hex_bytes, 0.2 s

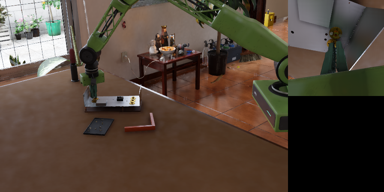R -283 687 1611, -4 100 7, -89 0 -45, 5. Base. Camera 725, -2 39 92, 100 4 0

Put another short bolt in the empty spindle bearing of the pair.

7FF801816800800800FFF800800800
